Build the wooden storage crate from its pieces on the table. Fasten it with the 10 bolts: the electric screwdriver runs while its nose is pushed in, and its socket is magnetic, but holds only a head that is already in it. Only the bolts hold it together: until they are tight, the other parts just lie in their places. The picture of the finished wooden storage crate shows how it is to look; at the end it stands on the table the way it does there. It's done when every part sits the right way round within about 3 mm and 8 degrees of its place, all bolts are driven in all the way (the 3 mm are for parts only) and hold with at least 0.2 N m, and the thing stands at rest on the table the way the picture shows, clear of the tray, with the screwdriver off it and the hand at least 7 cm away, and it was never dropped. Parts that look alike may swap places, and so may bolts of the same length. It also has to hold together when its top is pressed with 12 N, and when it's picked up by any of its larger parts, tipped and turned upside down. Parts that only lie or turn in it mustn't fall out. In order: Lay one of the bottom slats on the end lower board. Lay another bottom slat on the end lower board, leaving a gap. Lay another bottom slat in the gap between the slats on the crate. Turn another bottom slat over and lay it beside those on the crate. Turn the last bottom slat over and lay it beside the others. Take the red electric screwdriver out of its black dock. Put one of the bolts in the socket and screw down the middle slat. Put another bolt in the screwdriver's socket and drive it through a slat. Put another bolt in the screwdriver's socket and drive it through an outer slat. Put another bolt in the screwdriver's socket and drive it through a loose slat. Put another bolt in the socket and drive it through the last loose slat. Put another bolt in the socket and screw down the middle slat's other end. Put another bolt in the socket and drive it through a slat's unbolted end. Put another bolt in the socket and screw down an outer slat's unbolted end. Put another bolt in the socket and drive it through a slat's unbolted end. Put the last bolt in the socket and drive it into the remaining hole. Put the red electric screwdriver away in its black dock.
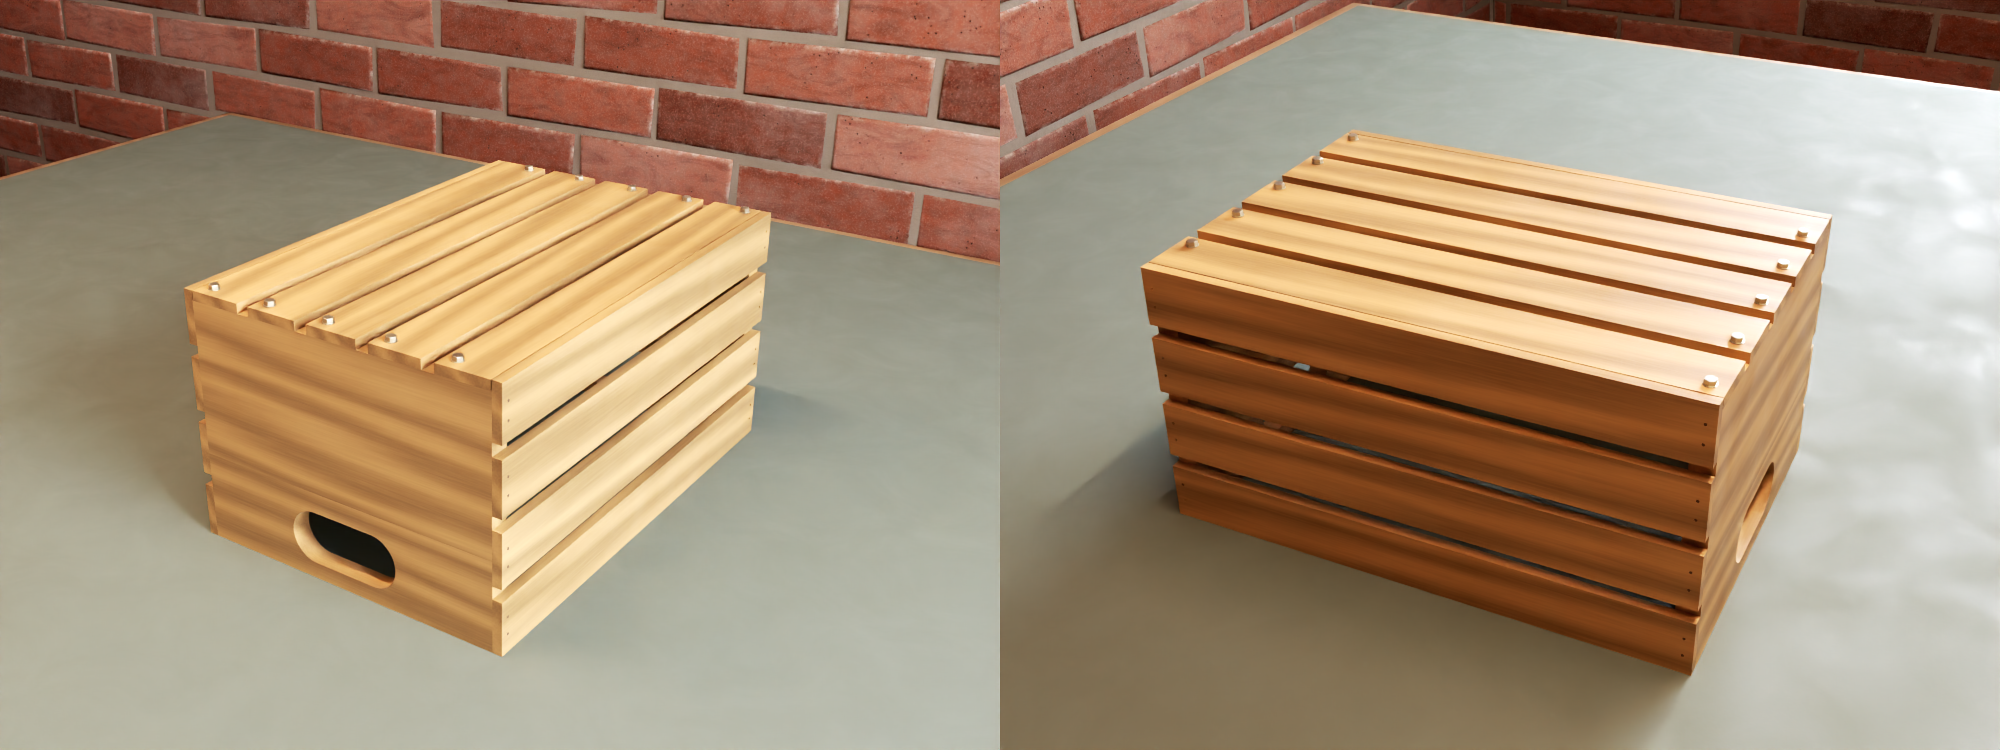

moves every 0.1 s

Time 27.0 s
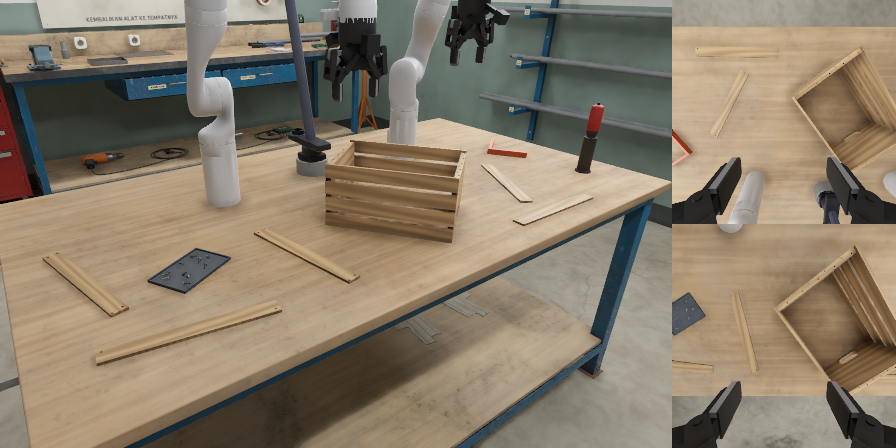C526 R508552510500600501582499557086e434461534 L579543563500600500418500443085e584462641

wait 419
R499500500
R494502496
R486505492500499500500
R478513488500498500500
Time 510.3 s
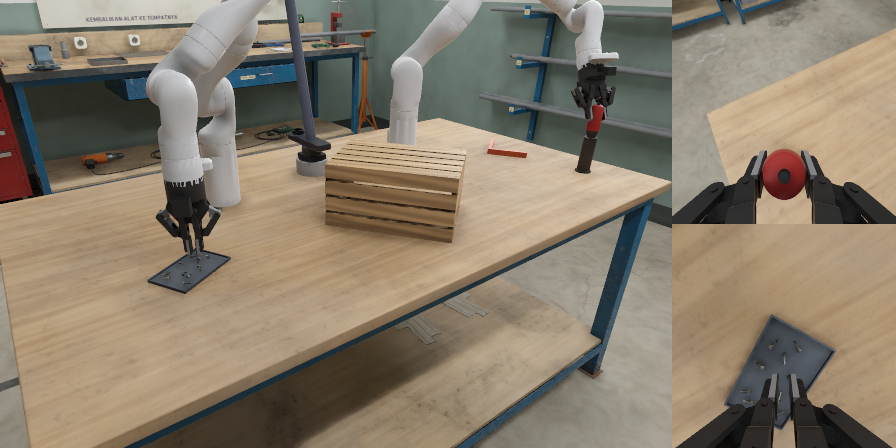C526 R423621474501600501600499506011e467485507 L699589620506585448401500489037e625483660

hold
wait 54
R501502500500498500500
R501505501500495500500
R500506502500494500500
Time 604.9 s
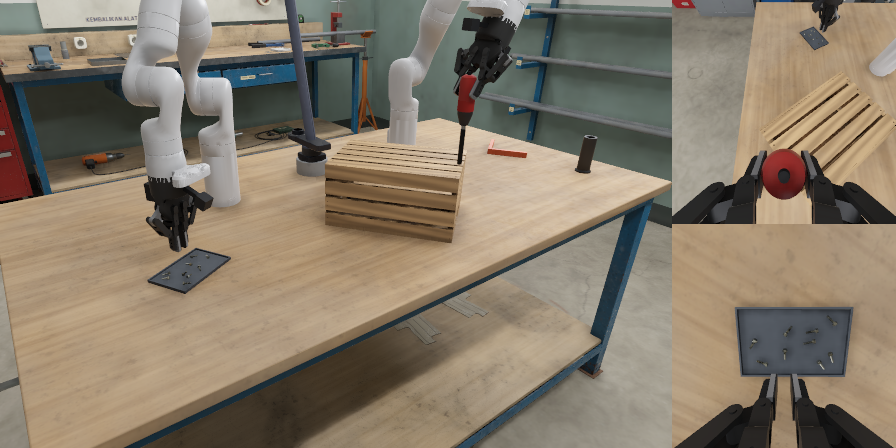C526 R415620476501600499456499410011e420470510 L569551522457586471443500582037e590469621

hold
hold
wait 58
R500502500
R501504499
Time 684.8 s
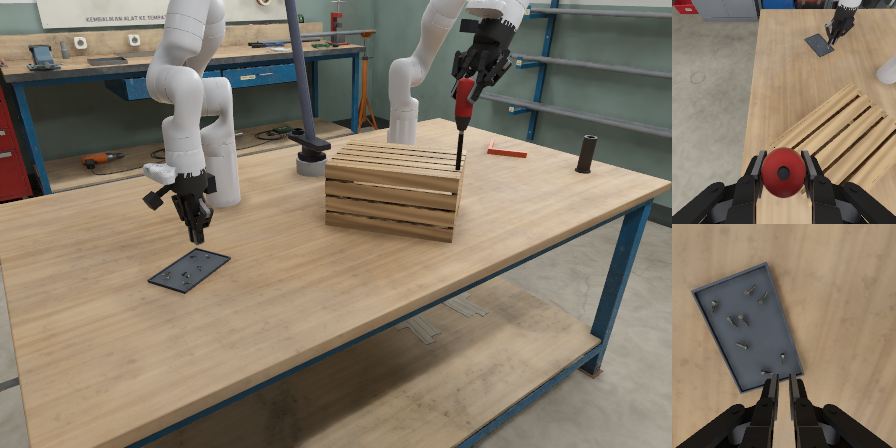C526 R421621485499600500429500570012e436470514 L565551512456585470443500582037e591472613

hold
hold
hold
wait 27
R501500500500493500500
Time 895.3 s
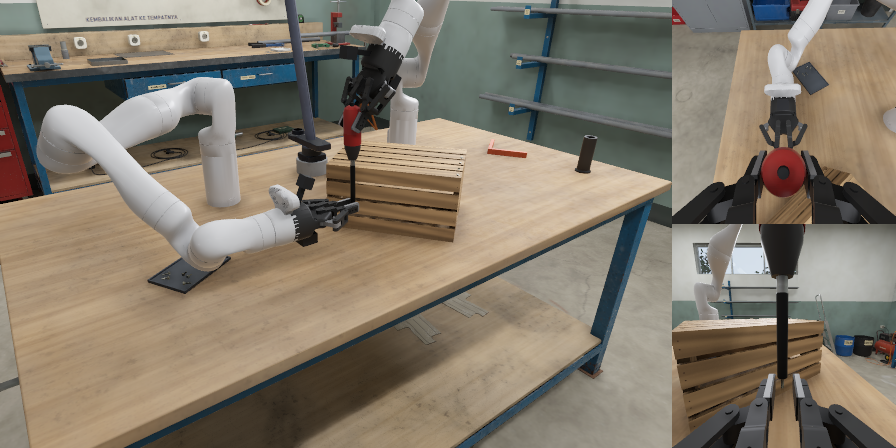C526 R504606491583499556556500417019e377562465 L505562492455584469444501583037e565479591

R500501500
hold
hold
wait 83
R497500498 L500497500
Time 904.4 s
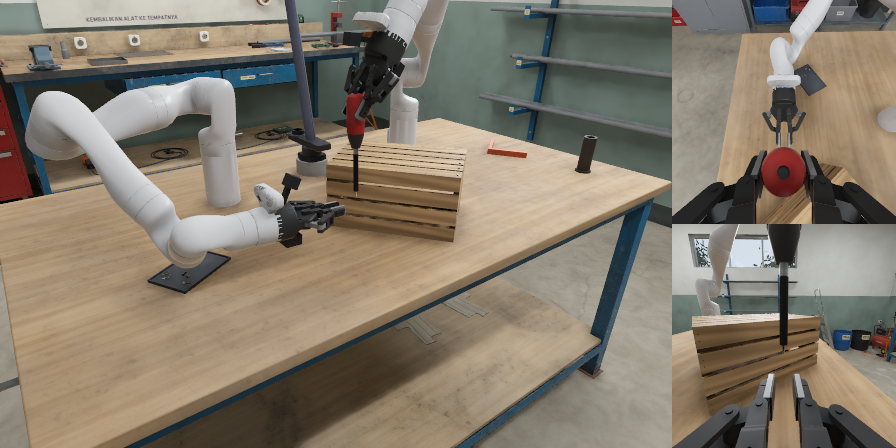C526 R497606487583504555555499417019e372557468 L506556494455584469444501583037e565478593

R458493483486503514500 L533476521498500503500
R456497484484503517500 L539481527499500503500
R453499483483503518500 L542483528499500503500
R451501484484502518492 L541484528499501502500
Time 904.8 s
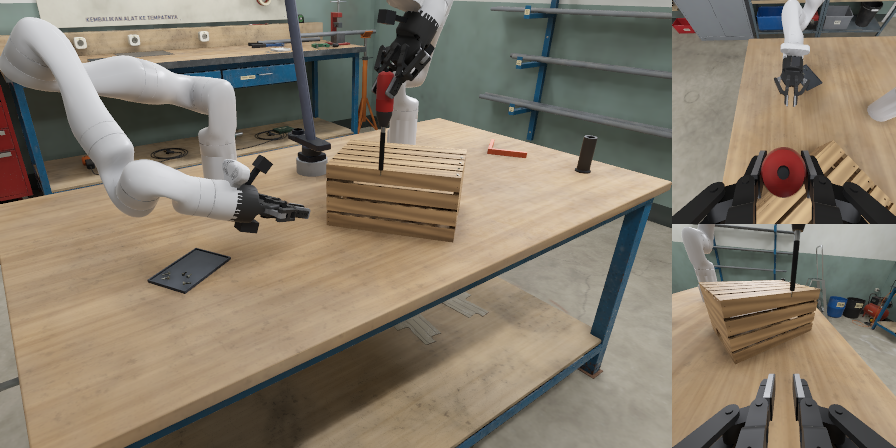C526 R478604480581534547552493415019e364528479 L522547504452581466444501583037e575470607

R449503484484502519500 L541487529499500502500
R448504486485501520500 L541488530499500502500
R447505486485501520500 L542489530499500502500
R447505487486500520500 L544490529499501502500
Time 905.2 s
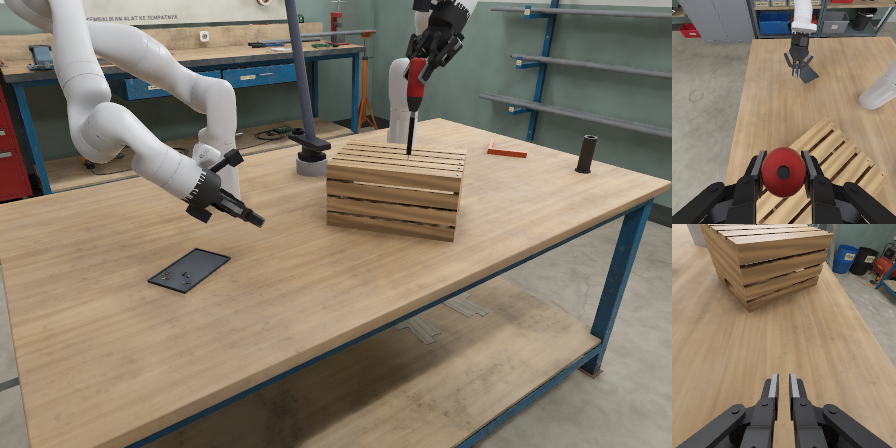C526 R453606474566568532553488416011e365503494 L542542518450579464444502583037e581465622

R446505486486500521500e521453531 L543492528499501503500e513496527
R447506486487500521500 L543493528499500503500
R448507486488500521500 L543496529499500502500
R450509487489500522500 L542497529499500502500
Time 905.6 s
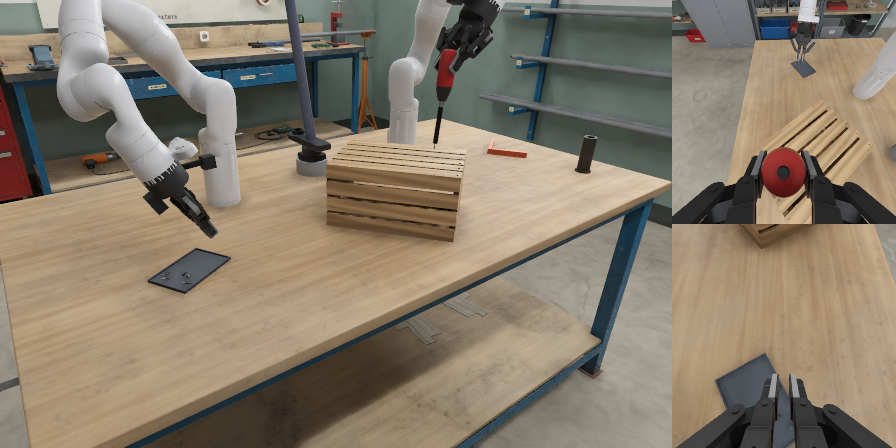C526 R431609468542589517556490417011e373486506 L560539530447576462444502583037e584463634

R454510489489500522500 L540499528499501503500
R459512490490500521500 L537499527
R464513491491499520500 L533502525499500502500
R470513492493499518500 L527505522499500502500
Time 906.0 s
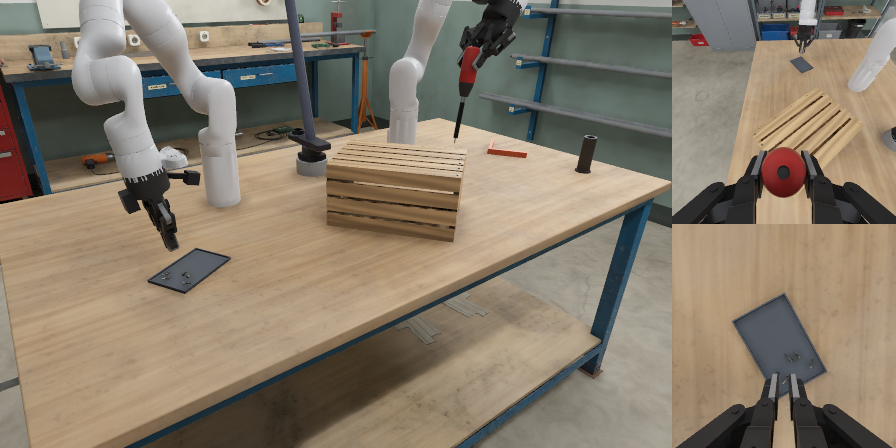C526 R413614464514599504558495419011e385477510 L575539541445574461444502583037e586462641

R477514493495500514500 L524508519e511502509
R484515495496500510500 L519508516500500501500
R492515498498499506500 L513509513
R497512499 L508508510
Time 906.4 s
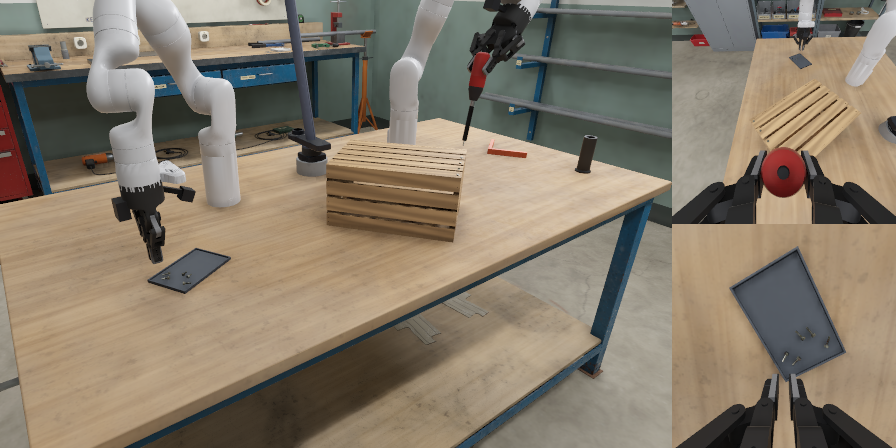C526 R407620462502600500559499419011e392476507 L582543547444573461444501583037e590463644

R500507500 L504505504
L501502501
L499501500
hold
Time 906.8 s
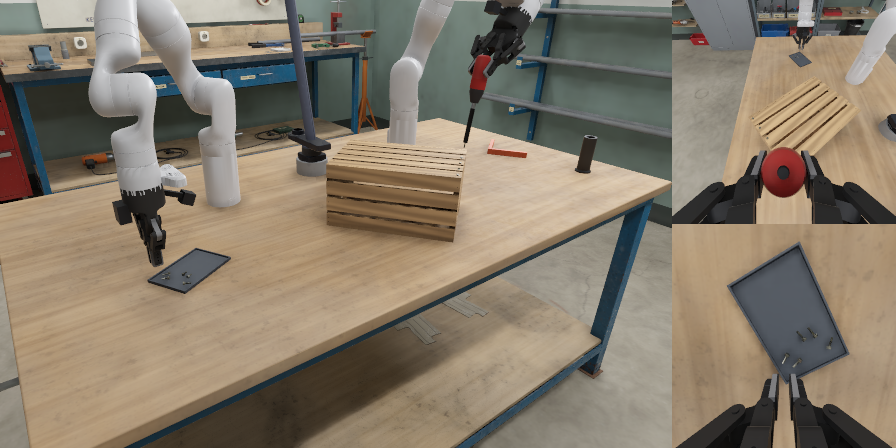C526 R407621463501600500559499419011e393477505 L583544548444573461444501583037e590463644

hold
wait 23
L500500500
L499503500
L498506501
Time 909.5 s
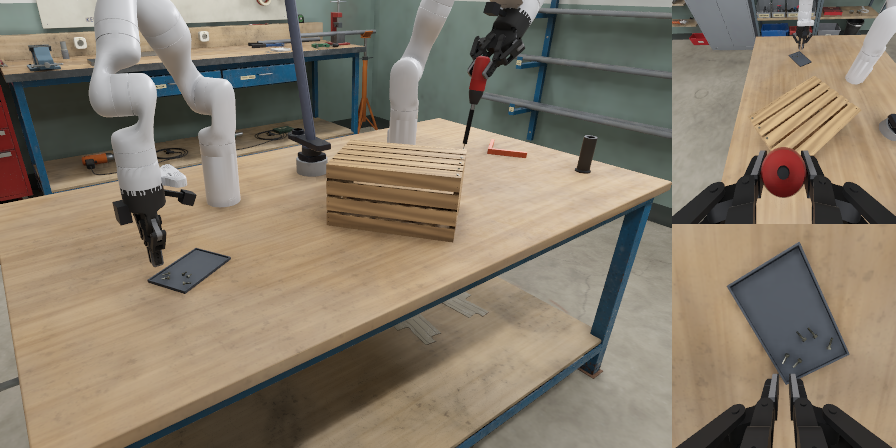C526 R407621463502600500559499419011e393477505 L582545548444573461444501583037e590463644

L498506501
L500505500
L500504500
L500503500
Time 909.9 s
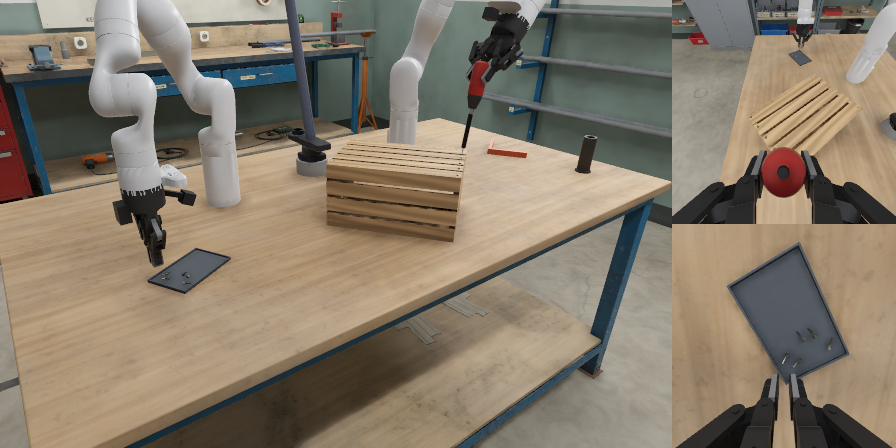C526 R407621463502600500559499419011e393477505 L582548548444573461444501583037e591463644

L499501500
L498502499
L495501496502500498500
L491500494504501495500
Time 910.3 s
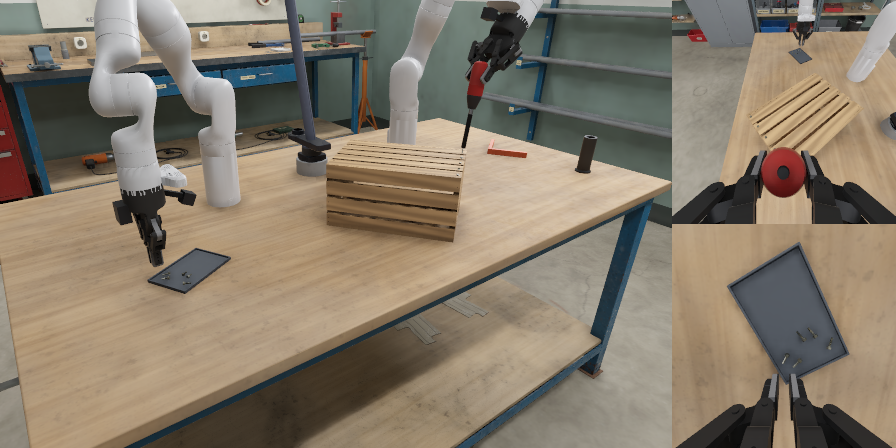C526 R407621463502600500559499419011e393477505 L581548547446575463444501583037e590463643

L489501493504501494500
L490502493504500494500
L491502493505499495500
L491502494504499495500
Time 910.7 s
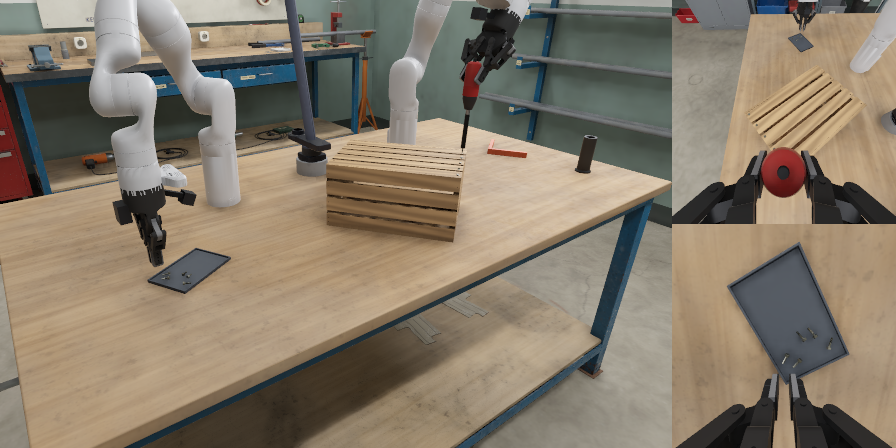C526 R407621463501600500559499419011e393477505 L577547544453582468444500583037e586462640

hold
hold
L501502500500500501500
hold
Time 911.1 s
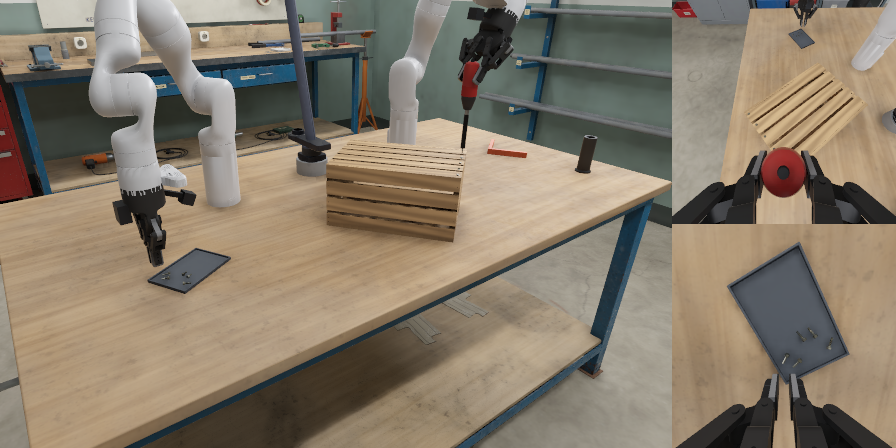C526 R407621463502600500559499419011e393477505 L576547543454583469444500583037e585462639

hold
hold
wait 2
L500500501
L500497501
